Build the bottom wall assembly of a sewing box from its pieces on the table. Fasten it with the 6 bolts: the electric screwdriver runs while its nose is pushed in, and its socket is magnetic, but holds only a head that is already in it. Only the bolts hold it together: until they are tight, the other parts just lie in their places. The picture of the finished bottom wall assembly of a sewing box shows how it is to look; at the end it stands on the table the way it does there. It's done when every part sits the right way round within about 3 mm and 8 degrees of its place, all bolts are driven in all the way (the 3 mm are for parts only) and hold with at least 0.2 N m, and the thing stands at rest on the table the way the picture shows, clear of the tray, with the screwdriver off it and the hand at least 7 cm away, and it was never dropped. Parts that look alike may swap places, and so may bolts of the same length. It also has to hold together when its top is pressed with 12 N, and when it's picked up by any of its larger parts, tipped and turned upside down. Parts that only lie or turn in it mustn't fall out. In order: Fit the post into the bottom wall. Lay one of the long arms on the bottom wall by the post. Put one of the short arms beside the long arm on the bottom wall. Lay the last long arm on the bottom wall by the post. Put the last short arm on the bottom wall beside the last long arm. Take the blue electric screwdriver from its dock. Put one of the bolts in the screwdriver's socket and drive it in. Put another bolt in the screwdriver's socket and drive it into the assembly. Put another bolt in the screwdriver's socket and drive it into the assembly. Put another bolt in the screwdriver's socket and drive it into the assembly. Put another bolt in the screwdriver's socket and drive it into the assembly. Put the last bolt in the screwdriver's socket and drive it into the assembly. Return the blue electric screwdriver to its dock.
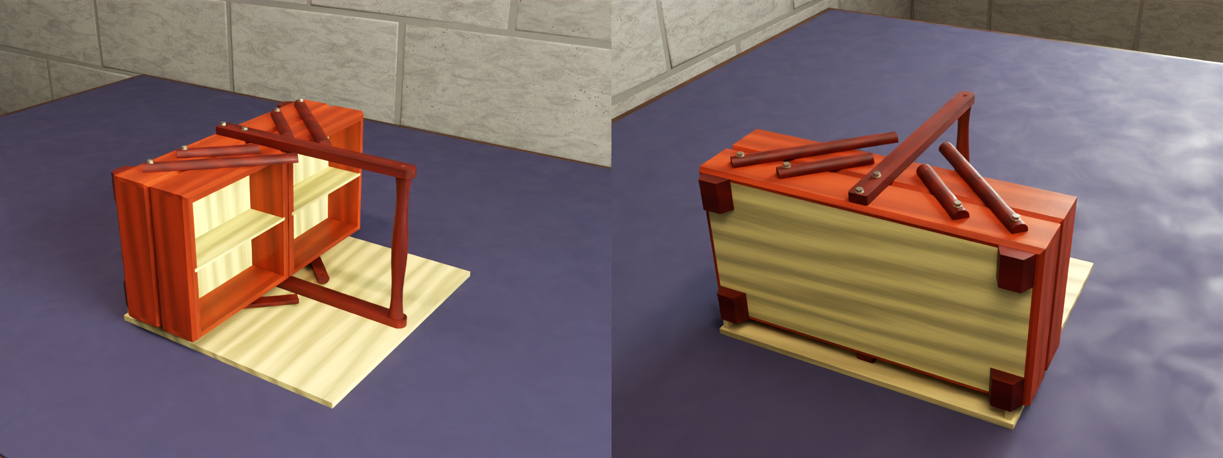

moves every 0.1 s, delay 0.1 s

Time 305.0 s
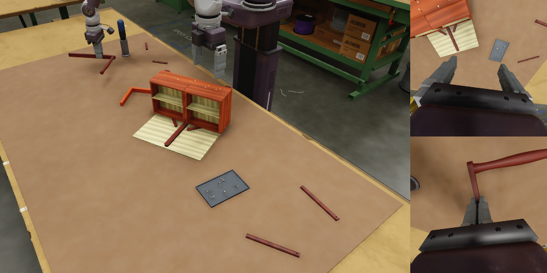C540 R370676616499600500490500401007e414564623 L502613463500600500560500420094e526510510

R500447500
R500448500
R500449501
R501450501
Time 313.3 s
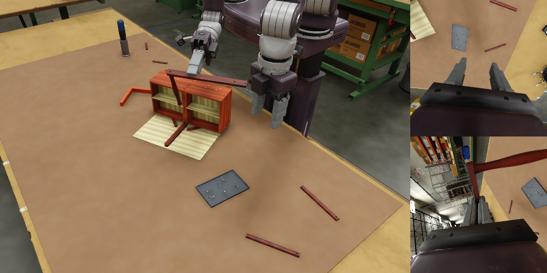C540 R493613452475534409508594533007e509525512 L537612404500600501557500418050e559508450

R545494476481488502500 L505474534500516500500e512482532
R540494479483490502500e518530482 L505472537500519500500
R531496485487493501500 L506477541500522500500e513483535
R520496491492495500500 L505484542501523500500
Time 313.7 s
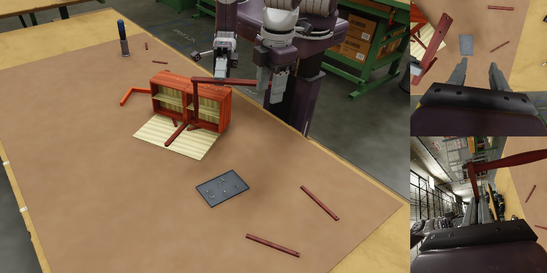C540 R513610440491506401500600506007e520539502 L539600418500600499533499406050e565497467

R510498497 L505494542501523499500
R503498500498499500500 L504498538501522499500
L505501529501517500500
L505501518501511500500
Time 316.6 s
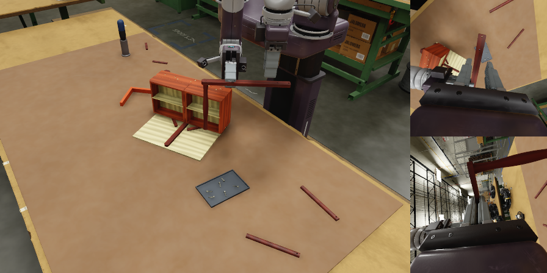C540 R517609438495500400500600500007e521541502 L542602437500600501494501400032e569494477

L500513503
L501509502
L501506502
L501504502
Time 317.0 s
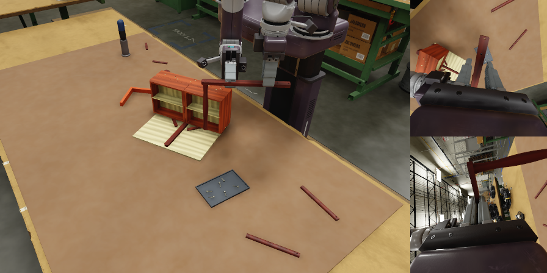C540 R517609438495500400500600500007e521541502 L542609438500600501495501400032e566496473

L500501502
hold
L500498501500500500468
hold
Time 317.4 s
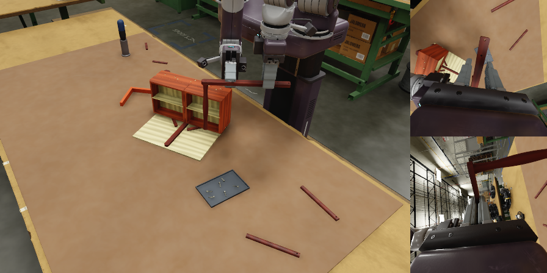C540 R517609438495500400500600500007e521541502 L542610438500600501495501400032e566496472

hold
hold
hold
hold
L500499502
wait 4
R500499501500500500538
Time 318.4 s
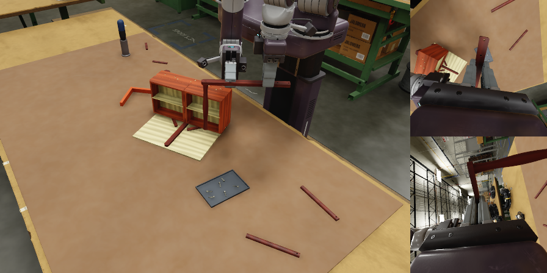C540 R517610438494500400500600500007e521541502 L542609438500600501495501400017e566496472

hold
hold
hold
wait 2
R501499504
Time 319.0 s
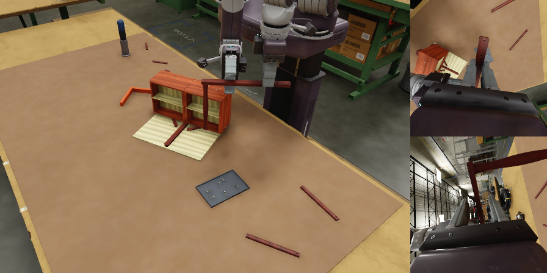C540 R517610438494500400500600500045e521541502 L542609438500600501495501400017e566496472

R501499511
R499499519
R487501525503503499500
R473503529507507499500
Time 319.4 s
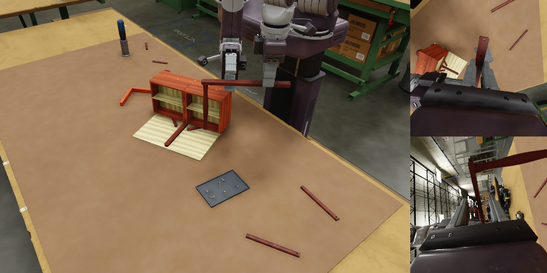C540 R516610443494501400500600501045e519540503 L542609438500600501495501400017e566496472

R461504530510511499500 L500499502
R454505530511513498500 L499499503500499500500
R450506530511513497500 L494497510500496500500
R448506530511514497500e470483513 L487494519499493500500
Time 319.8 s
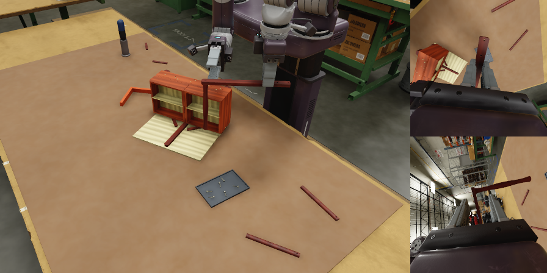C540 R502611454481514403503599514045e512535507 L541609438500600501495501400017e565496472

R448505531512515497500 L478492531500490501500e497495517
R450505532512515496500 L470492539500487501500
R451506533511515495500 L468494544501485500500
R452504532511515495500 L468496545501485501500
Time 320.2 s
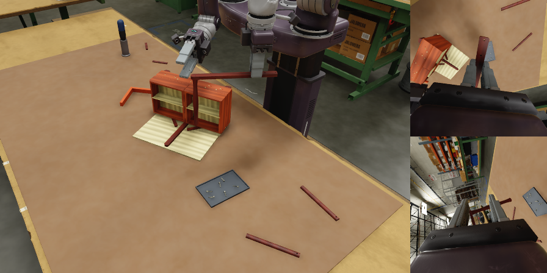C540 R480614466463531412512595529045e500528514 L533607449501600499510499400017e564495479

R455505534511515494500 L467499544501485501500
R459505538511516493500 L466500544502485501500
R463505542511516492500 L467500544502484501500
R467505546510515492500 L469500544501483501500
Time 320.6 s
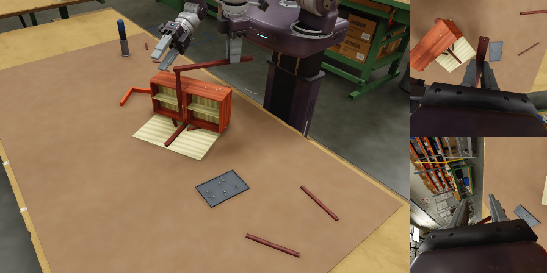C540 R461617481450547428528588538045e491521524 L518607467501600499532499405017e558495485

R470504549510515492500 L468499544501481501500
R473504551510515491500 L467499544501480501500
R475505552509516490500 L467499544501479501500
R477506553509517489500 L468499544501478501500
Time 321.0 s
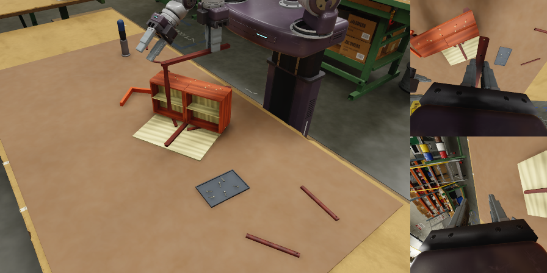C540 R448619500443563447547578542045e486514536 L504607486501600499557498418017e550498492

R478505554509517489500 L467499544501477502500
R480504554508517489500 L469501542501477502500
R483505554507517488500 L474508536501479501500
R488505553507517488500 L480517527501484501500
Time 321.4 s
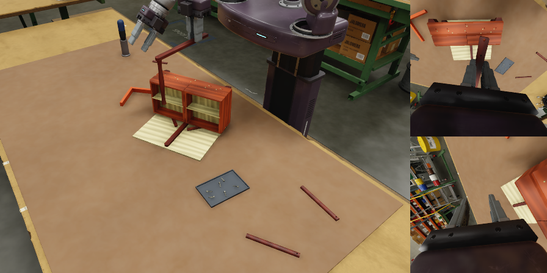C540 R438621523445577468568564537045e482509548 L490607504501600499581499441017e540502500

R493504553506517487500 L489528514501491501500
R498503553505517486500 L497537504
R503503554505517486500 L500541500
R507504554504517486500 L501542500
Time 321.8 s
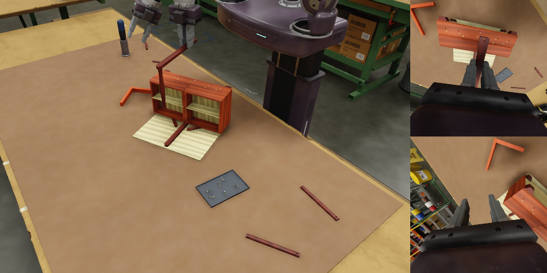C540 R434624545456589486586546523045e480506559 L484618511501600500589499454017e531510504

R512505555503517485500 L501543500
R515506557502518485500 L501543500
R517505557501518485500 L502543500
R517504557499518485500 L502540499
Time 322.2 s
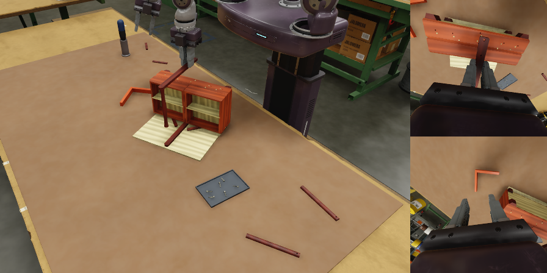C540 R438626568474597499597526501045e479506569 L484637511501600500589499454017e522521505

R516504555498518486500 L502530499
R515504548498517487500 L501519500
R513502535499513490500 L501510500
R509500522500508493500
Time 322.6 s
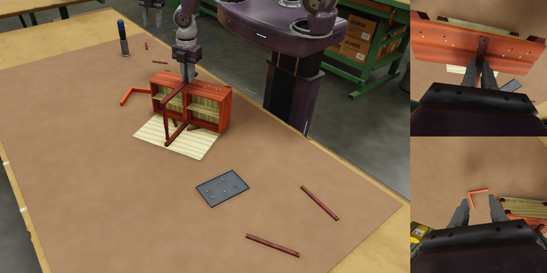C540 R444628589494600499597505476045e477508583 L484650512501600500589499454017e516531506

R505499510
hold
hold
hold
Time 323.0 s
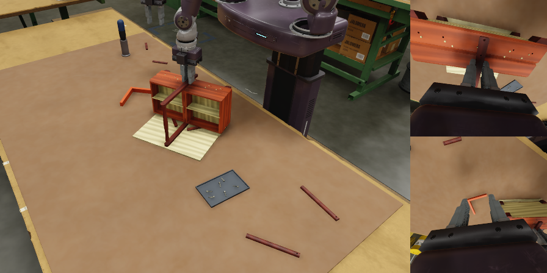C540 R446629595500600499595499470045e476509586 L484651511501600500589500454017e515532506

hold
hold
hold
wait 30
L501502501
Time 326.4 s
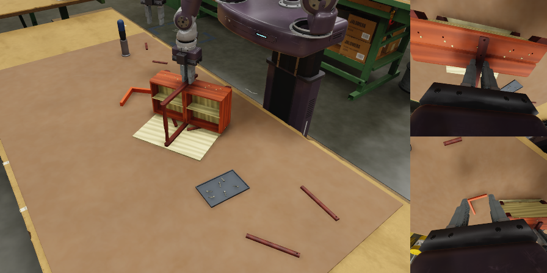C540 R446629595500600499595499470045e476509586 L484651511501600500589500454017e515532506

L500505502500499500500
L500506502
L499506502
L500505501500500501500
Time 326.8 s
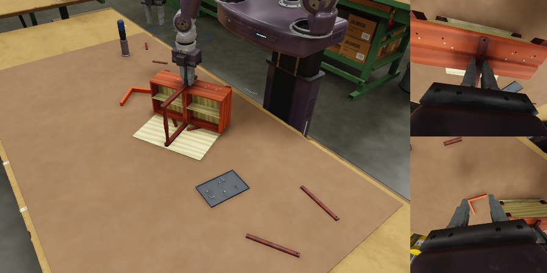C540 R446629595500600499595499470045e476509586 L483654512501600500589499455017e514534507

L501503500
L501502500
hold
L501501500
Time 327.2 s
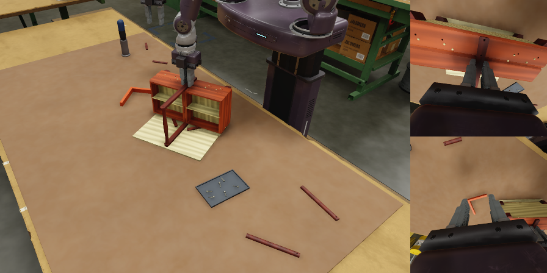C540 R446629595500600499595500470045e476509586 L483655512500600501589500455017e514535507

L501501500
hold
hold
hold
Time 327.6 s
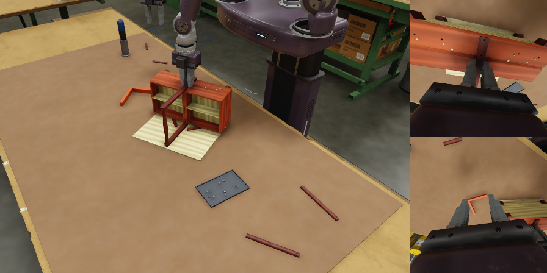C540 R446629595500600499595499470045e476509586 L483655512500600500589500455017e514535507

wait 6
L501499500
hold
L501498501
L501498501500500500515
L501498501500500500510
R502499500
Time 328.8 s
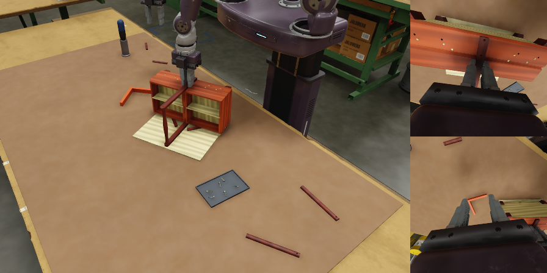C540 R446629595500600499595499470045e476509586 L483655512501600500589499454031e514535507

hold
L502500499
hold
hold
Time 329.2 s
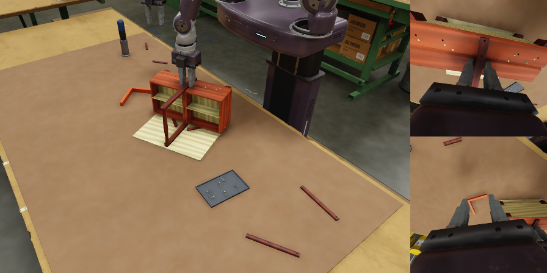C540 R446629595500600499595499470045e476509586 L483655513501600500589499455027e514535507

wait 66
L501498500
L501488500
L502478499500500500496
L507474490500505500500
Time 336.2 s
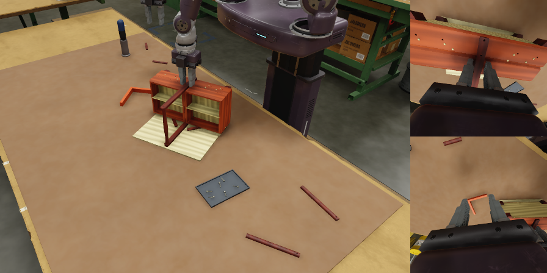C540 R446629595500600499595499470045e476509586 L483653513500600500589500455027e515534507

L513476480500511500500
L521485467500517500500
L526496457500521500500
L529501454500523500500
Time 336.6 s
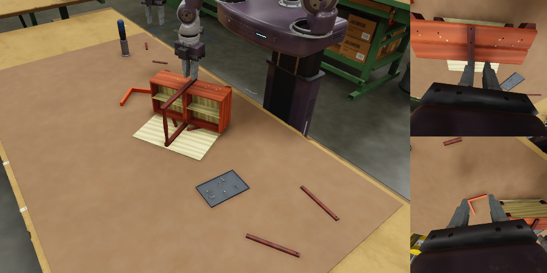C540 R446629595500600499595499470045e476509586 L488644505500600500581500442023e520524501

L530501454500523500500
L531501453499521500500e506493467
Re500501500 L531501452499520500500
L530501452499519500500e509497464
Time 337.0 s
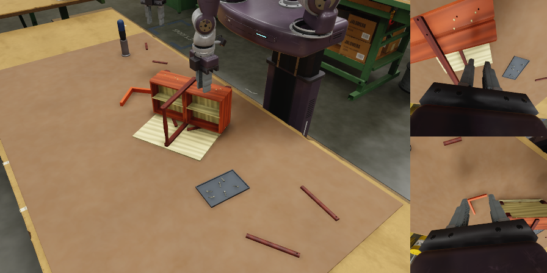C540 R446629595500600499595499470045e476509587 L500645485499600501558501419023e523521487

Re502502499 L531503453499519499500
L530504453499518499500
L529508452499518500500
L528510454499518500500
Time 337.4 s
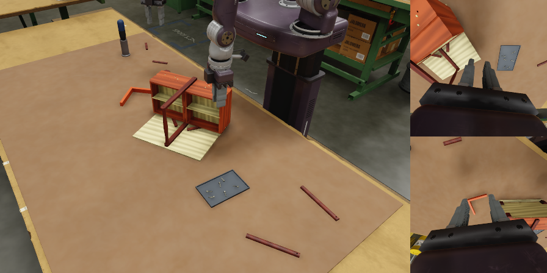C540 R446629595501600499595499470045e476509586 L512646465500600501533501406023e529521472

L528514456499518499500e510512461
L530515458499518500500
L533516460499518500500
L538517464499518500500
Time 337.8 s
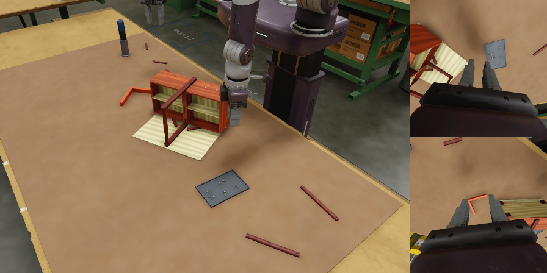C540 R446629595500600499595500470045e475509587 L524651447500600501507501400023e535525455

L542517468499519500500
L544517472499519500500e531516471
L545516475499518501500e536516477
Re501500499 L547515476499518501500e540516481
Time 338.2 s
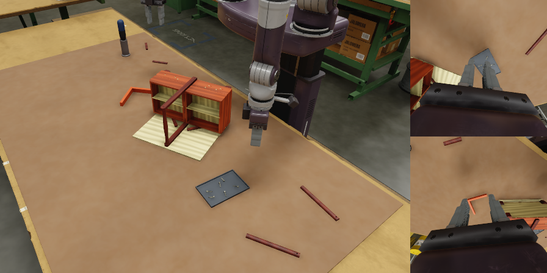C540 R446629595500600499595499470045e477510586 L543659432500600501476501403023e550534439

L548514476500519500500e543516484
Re496499501 L546514474500519500500e543517486
L545515473500519500500e542518489
Re497498501 L545514472500519501500
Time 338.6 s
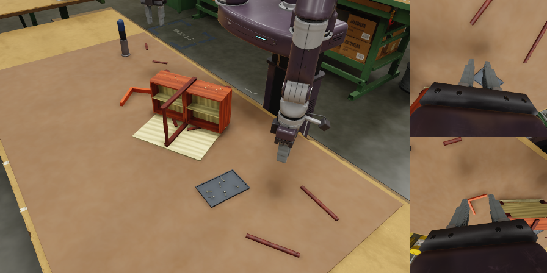C540 R446629595501600499595499470045e477510586 L560665423500600501454501411023e563539433

L547517473500520500500e540520489
Re498499500 L548517473499522500500
L547518476499522500500
L541519478499520499500
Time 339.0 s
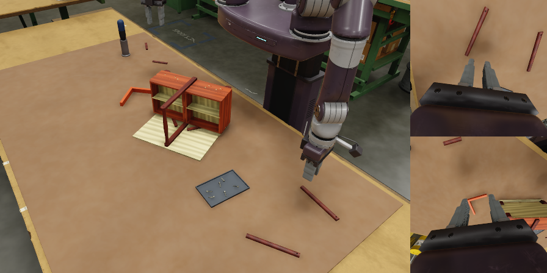C540 R446628595500600499595500470045e476509586 L582673410499600501427500432023e584549426

L533524484499517499500
L520523490499510499500
L508521496
L501514500
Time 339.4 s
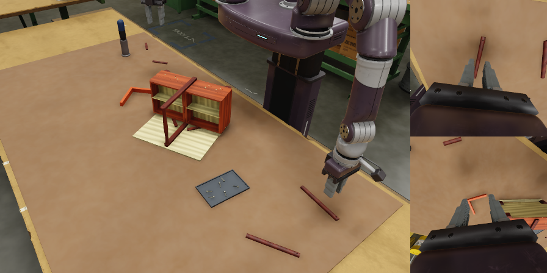C540 R446629595500600499595499470045e476509587 L593681405499600501415500448023e591557424

hold
hold
hold
hold
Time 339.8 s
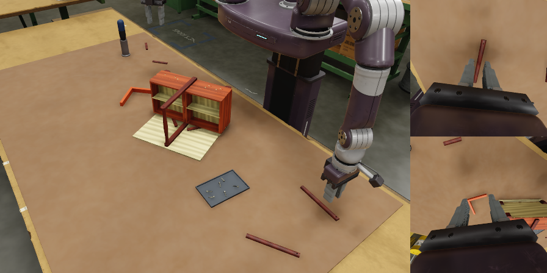C540 R446629595500600500595500470045e476509586 L593685404500600500415500448023e591561423

hold
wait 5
L501502500
L501507500
L500512499
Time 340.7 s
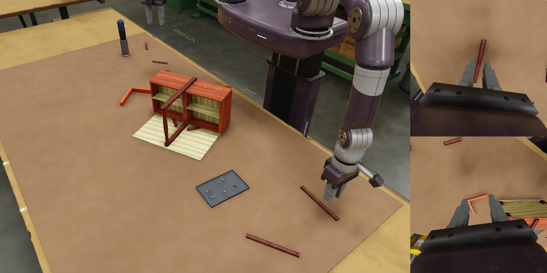C540 R446629595500600500595500470045e476509586 L593686404500600501415500448023e591562423

L500516497
L500519498
L500518498
L500514499
